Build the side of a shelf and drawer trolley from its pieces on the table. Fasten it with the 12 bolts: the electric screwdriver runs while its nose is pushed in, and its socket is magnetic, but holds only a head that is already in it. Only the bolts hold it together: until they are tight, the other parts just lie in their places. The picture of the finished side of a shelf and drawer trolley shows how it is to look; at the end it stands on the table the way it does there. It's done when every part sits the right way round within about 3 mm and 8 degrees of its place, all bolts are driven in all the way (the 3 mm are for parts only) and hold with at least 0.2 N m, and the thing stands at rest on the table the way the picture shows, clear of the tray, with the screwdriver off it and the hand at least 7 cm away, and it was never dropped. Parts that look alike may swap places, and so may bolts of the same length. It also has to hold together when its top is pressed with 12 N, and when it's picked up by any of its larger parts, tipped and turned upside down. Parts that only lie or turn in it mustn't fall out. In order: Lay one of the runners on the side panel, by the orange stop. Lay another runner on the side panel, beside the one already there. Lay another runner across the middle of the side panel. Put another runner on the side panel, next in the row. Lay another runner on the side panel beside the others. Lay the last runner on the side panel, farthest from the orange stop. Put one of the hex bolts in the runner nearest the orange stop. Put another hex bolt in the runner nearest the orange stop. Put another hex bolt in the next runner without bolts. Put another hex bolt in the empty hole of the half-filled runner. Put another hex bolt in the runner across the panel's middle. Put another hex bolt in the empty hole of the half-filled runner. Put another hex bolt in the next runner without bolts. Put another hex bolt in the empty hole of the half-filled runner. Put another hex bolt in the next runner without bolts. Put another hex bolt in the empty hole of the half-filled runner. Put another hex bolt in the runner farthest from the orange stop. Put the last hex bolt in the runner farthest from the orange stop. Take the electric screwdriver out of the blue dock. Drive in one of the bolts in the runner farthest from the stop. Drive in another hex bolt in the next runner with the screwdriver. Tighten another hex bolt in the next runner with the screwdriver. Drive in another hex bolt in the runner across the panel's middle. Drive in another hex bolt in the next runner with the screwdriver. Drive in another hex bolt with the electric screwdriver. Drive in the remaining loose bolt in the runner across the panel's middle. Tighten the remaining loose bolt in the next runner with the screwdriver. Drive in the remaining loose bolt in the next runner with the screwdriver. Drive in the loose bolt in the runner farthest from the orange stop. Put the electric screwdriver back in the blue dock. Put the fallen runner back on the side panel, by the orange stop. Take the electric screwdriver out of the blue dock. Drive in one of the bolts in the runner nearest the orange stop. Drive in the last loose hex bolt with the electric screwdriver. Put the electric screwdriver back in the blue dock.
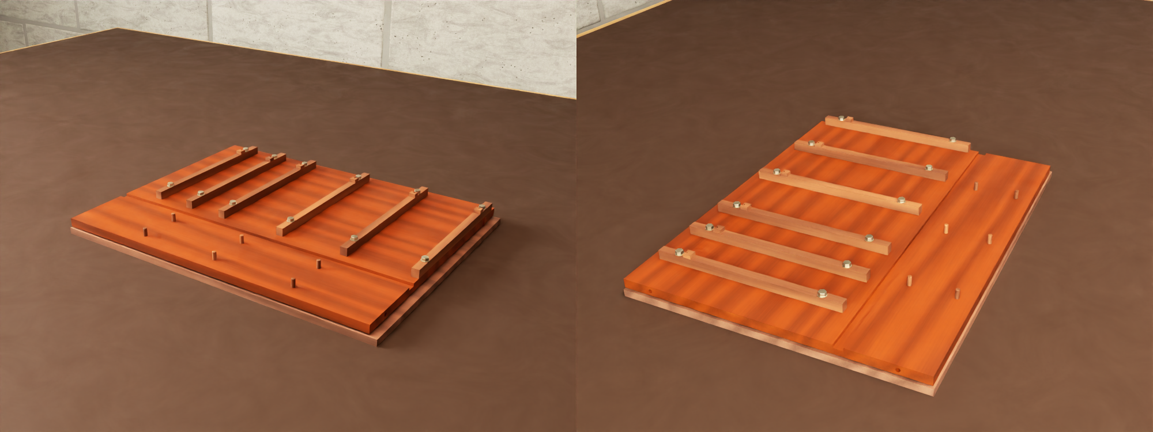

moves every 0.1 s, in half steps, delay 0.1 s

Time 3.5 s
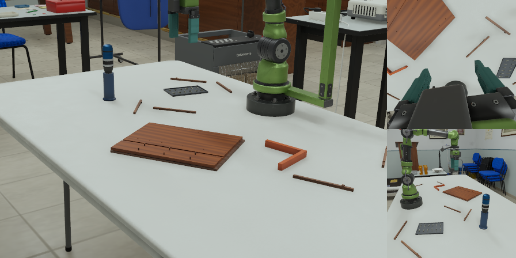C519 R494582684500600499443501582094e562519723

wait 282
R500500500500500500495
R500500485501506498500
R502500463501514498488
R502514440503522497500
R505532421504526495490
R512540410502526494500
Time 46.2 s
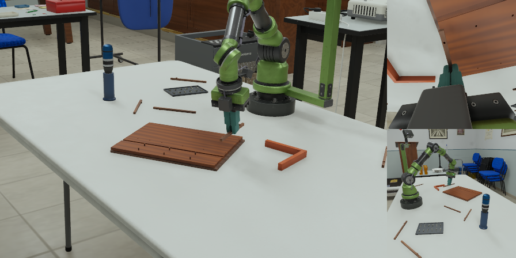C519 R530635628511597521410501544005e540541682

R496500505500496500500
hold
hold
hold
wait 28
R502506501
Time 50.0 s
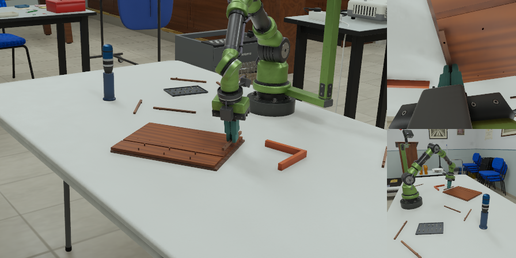C519 R531644629510597522408501539005e539543680

hold
hold
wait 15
R498502499
R496504499
hold
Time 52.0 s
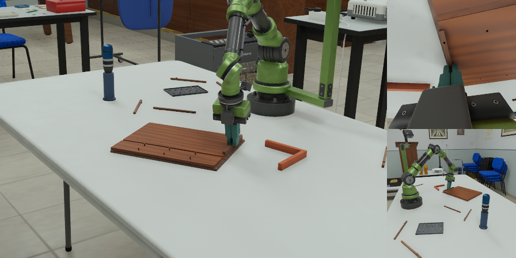C519 R531645629510597522408501539005e539545679

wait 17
R500502500
R500504500500498500500
hold
hold
hold
hold
hold
hold
hold
hold
hold
hold
hold
hold
hold
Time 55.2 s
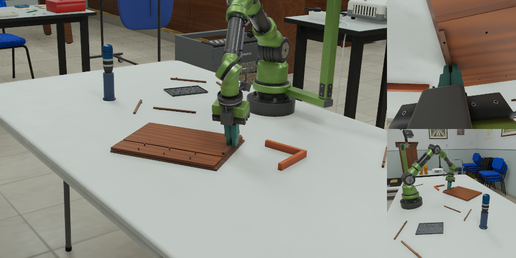C519 R531646629510597522408501538005e539545679

hold
hold
hold
hold
R500502500
hold
R502500501
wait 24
R500500500500500500514
R500500500500500500510
hold
hold
hold
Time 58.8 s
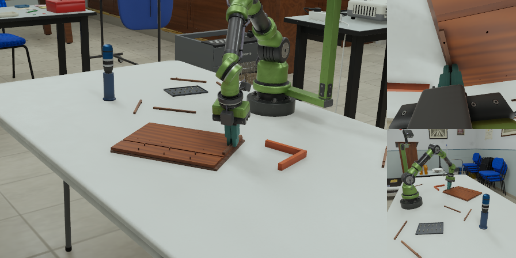C519 R531646629510597522408501538015e539545679

hold
hold
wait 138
R500496500
R500488500
R493472502499500502505
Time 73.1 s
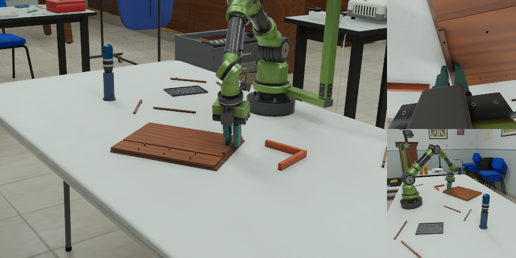C519 R531645629510597522408501538015e539545679

R477454508498498501500
R453454518498496501506
R426472529496494501500
R408490539496492501505
R402498546496492501500
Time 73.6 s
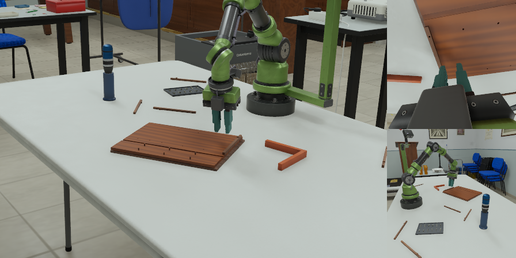C519 R518636634508598520406501535026e536540686

R405502553495494503504
R410502562495494503500
R417502568495492503504
R423502568495492503500
R428500567496494501504
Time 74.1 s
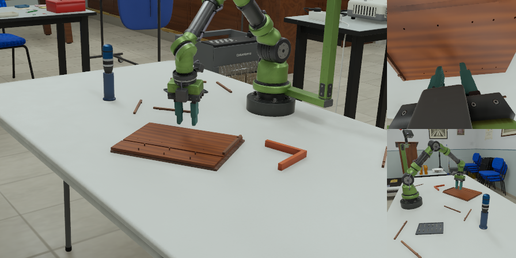C519 R496636648506599516404501529034e530539694

R427498571496494501500e473498544
R427498577495492503504
R434496583495492503500
R437496584496492501503
R441498587496494501500
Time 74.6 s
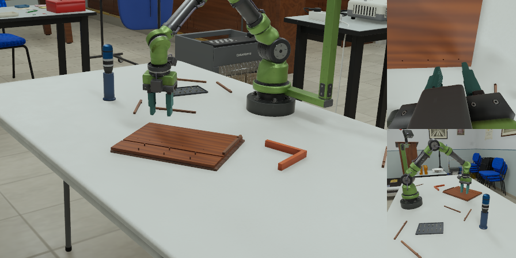C519 R475636671503599511402501522045e523538709

R444500590495494503500
R448496591495492503500
R454494591494492500500
R462496593496494501500
R471500598496494501500
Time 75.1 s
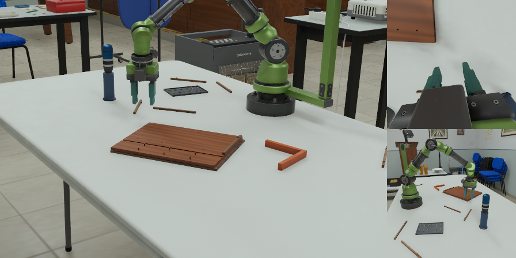C519 R461635695502600505401501515045e520537722

R476500601496494501500
R481500600496494501500
R482498597496494501500
R486498587496494501500
R492498573496494501500
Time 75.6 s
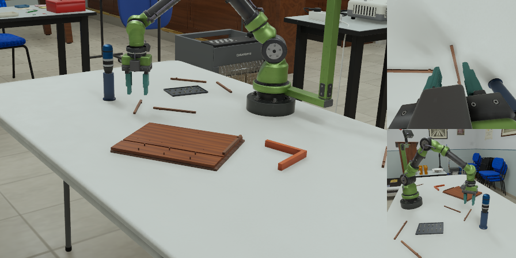C519 R455635720501600501400501510045e520537733

R496498551
R499498525
hold
hold
hold
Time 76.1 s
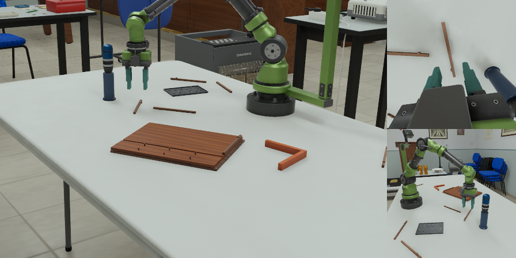C519 R454634731500600499400500507045e521537738

hold
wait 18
R499512496500500500484
R501534488
R502552484500500500472
R503556488
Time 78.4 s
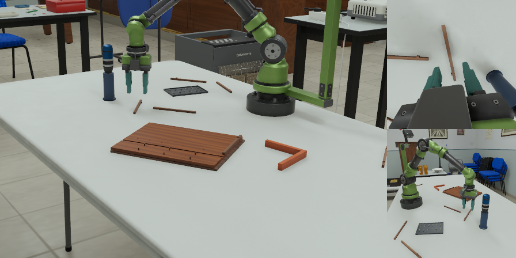C519 R454641729500600499400500507036e518539737

R504548495500500500480
R501536498
R501522498
R500508500
R500502500
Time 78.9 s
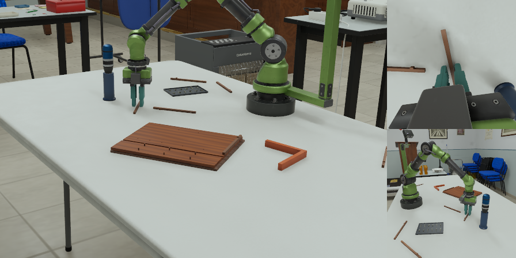C519 R455649728500600499400500507016e515543737

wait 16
R500500500500500500484
hold
hold
hold
hold
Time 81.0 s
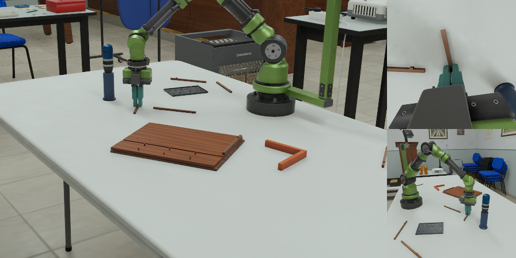C519 R455649728500600499400500507006e515543737

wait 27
R500480494501500498500
R499452481501498496500
R500442454500498494500
R509454424499498487500
R516472405498498483500
R518486397499498481500
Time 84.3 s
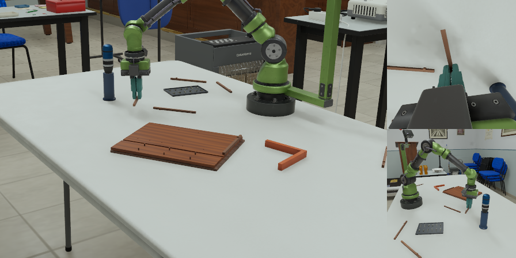C519 R456638715507600499400507505006e516541730

R520492398499498481500
R524496397499498481500
R530496400499498481500
R536496400500496479500e482528460
R540498401500496479500
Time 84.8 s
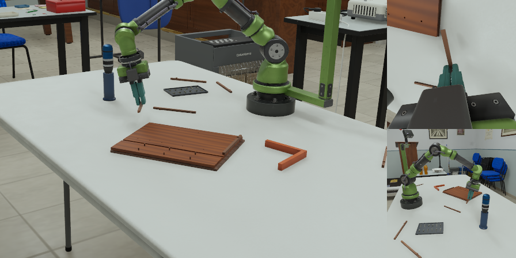C519 R462636690524597499403524504006e512546720

R541502403499498481500
R546502407499498481500
R554502409499498481500
R561504413499498481500
R565504416499498481500
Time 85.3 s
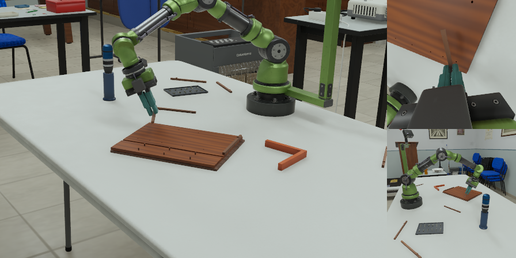C519 R476636662543590500410543501006e509555705

R570500420500498479500
R575494423500498479500
R577494430499498481500
R578500436499498481500
R583502440500496479500
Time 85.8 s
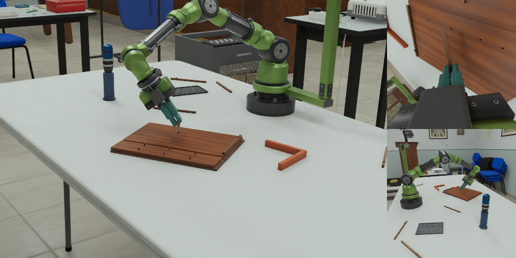C519 R494636643557582501418557499006e510560696

R589502441500496479500
R593502443500498479500
R595504443501498482500
R597502448501498482500
R597500458501498480500
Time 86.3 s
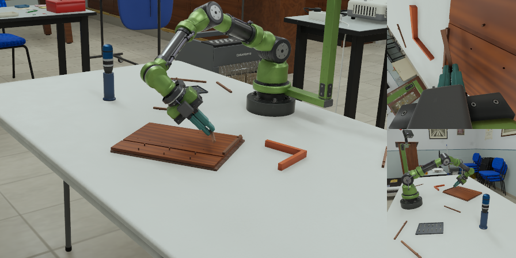C519 R518636627572570503430572497006e513564687

R596498466500498479500
R599498471500498479500
R600498478501498480500
R598498483501498482500
R584502488500498484500
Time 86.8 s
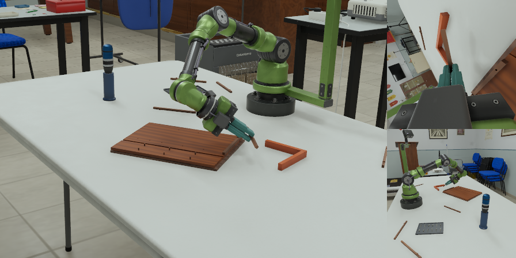C519 R548636618584553506447585497006e518567679

R564508493501498488500
R540508497500500492500
R516504500
R502502501
R498500499
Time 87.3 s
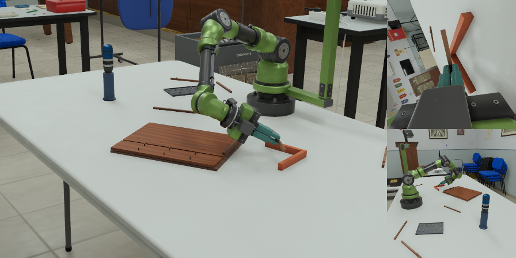C519 R561637616588546507454589496006e519568677

hold
hold
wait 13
R502508499
R505524497
R507532498500502500500
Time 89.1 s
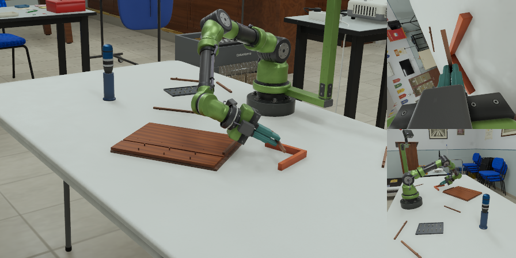C519 R561638616588546507454589496006e519568677

R502526499
R500514500
hold
hold
R500500500
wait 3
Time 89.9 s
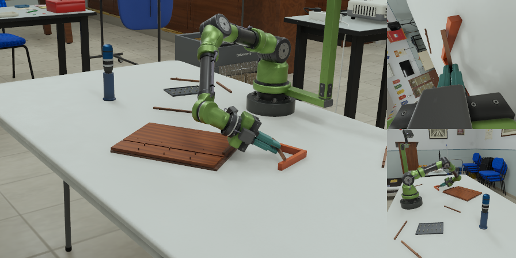C519 R561643616588546506454589497006e518572676

hold
hold
hold
R500500500500500500514
R500500500500500500509
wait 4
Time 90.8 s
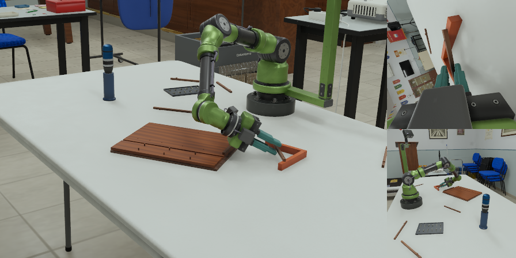C519 R561643616588546506454589497015e518572676

hold
hold
R500500500499500502500
R500500500499500512500
R500500500499500520504
R500500500498500529500
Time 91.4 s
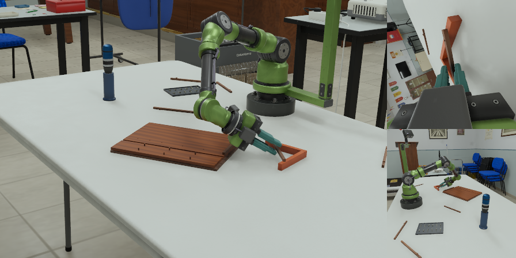C519 R561643616586551506449586496015e519570676

R500502500497500532500
R500502500499500535500
R500502500499500535500
R499502502498500537500
R500500500496500536500
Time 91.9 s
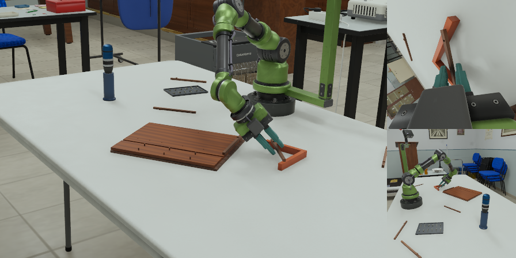C519 R561644616563578504423563495019e530554677

R499500498497500534500
R499502498499500535500
R500502500499500535500
R502500501497500534500
R500502500496500536500
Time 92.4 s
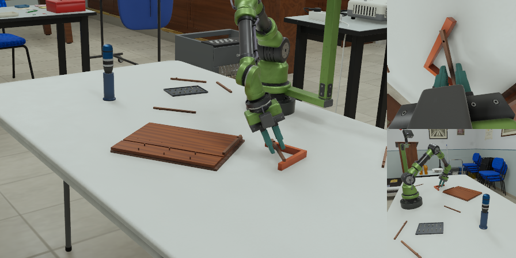C519 R561644616537593502408537494019e541545677

R500502500498500537500
R499502502499500533500
R500502500498500531500
R500502500497500526500
R500500500499500520500
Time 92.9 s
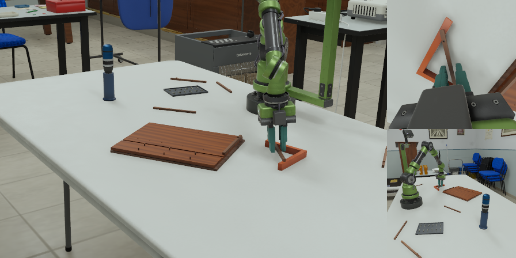C519 R561645616505600500400505493019e557539677

hold
R500500500
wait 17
R500500500500500500481
hold
hold
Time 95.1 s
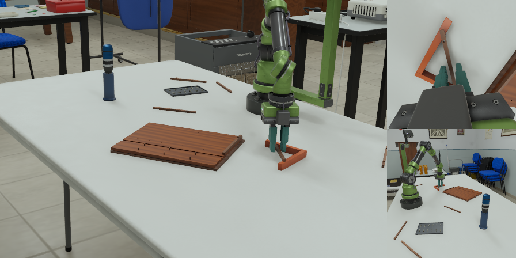C519 R561645616501600500400501493019e559538677

hold
hold
hold
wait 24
R491484502500502500500
R476458504500506500500
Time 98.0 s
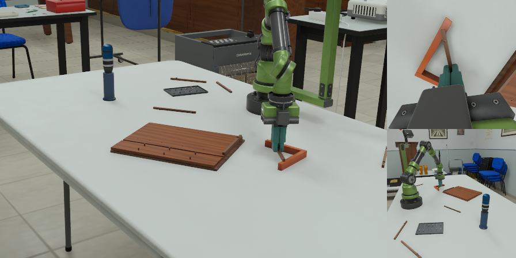C519 R560644616501600500400501494005e559538678

R454454508500512500500
R429472518500518500500
R410490525500524500500
R405498528500526500500
R404502532502526501500
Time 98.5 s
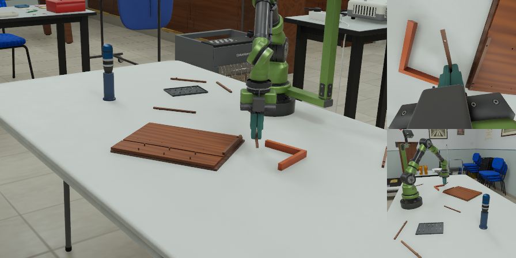C519 R541637621501600499401501512005e553534684

R407504537502526501500
R410504540500526500500
R416500541499524502500
R429500539499522502500
R449506536500516500500
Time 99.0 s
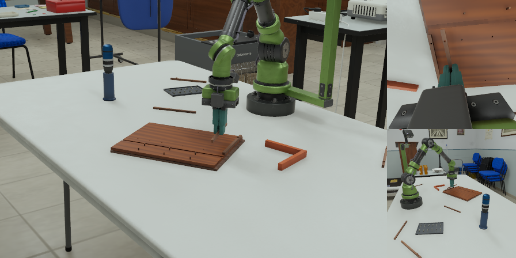C519 R519638631500600500405500533005e547534687

R468508526500510500500
R486504513
hold
hold
hold
hold
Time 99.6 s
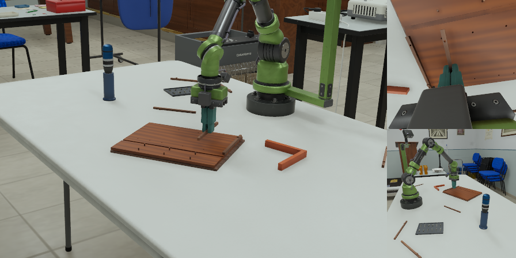C519 R513639635500600499408500539005e544534689

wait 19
R501504498
R505520495
R510536494
R509534496
R506524500
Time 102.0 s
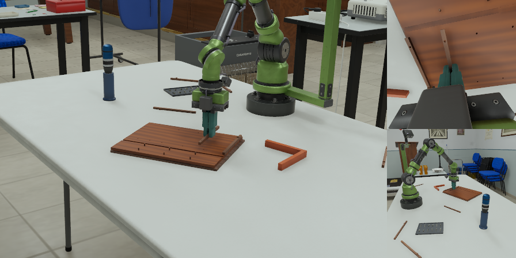C519 R515643634500600500408500538005e543536687

R504512501
hold
hold
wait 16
R502502501
hold
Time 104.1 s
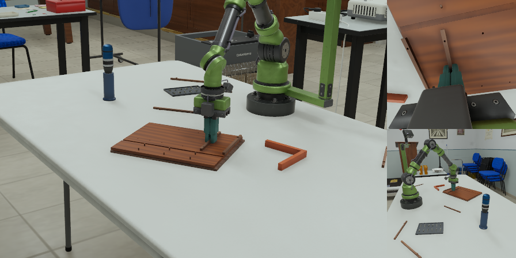C519 R515646634500600499408500539005e543537686

hold
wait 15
R502500501500500500514
R500500500500500500510
hold
R500500500
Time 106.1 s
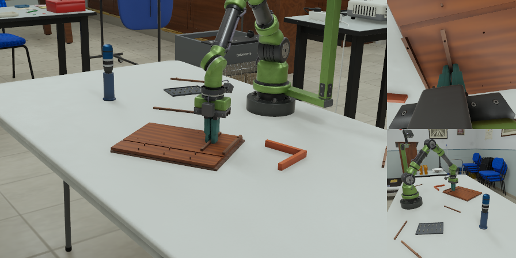C519 R516646634500600499408500538015e543537686

hold
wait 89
R500498500
R500490500
R502478499500500500505
R511460491
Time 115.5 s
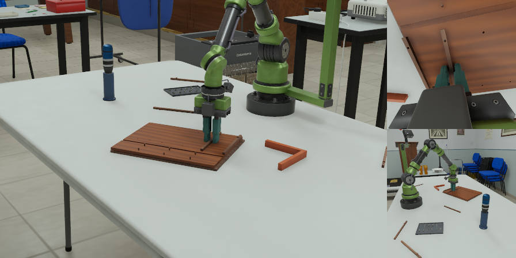C519 R516645634500600500408500539015e544536687

R525448478500500500506
R552460462
R573482452500500500508
R585496449
R590502450500500500504
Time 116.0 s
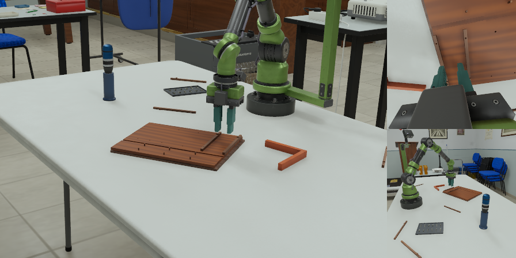C519 R526636627500600499408500538026e550534687

R591502455
R589500462501500498505
R590500467
R591502469500498500504
R594502474
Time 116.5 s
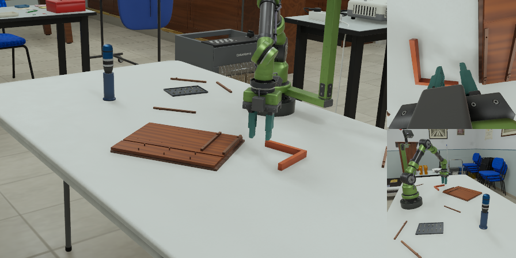C519 R551636615501600500408501539035e559536680

R599500480500500500504
R600498484
R601498488498500499503
R601498497e529506491
R601500503e515508492
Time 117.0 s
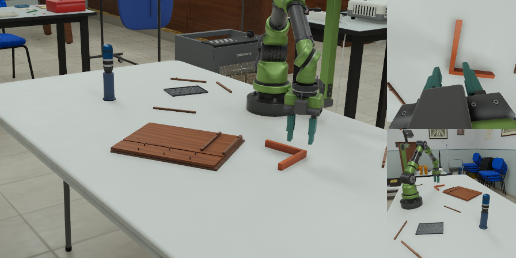C519 R581636610500600500407500538046e571538676

R600498507e509510488
R599496509501498498500e508512486
R598496513e509516484
R600500515500500500500e512520480
R597498523e512520480
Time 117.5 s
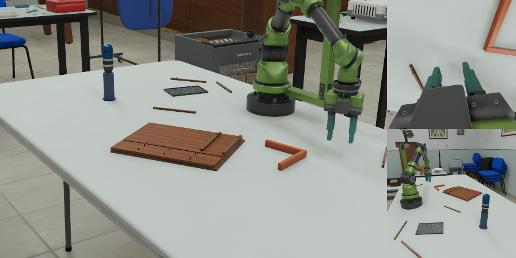C519 R605635612500600500407500537046e573541673

R594494528e511520482
R591494531e514522481
R589498533e518526480
R574500526e517524482
R553500519
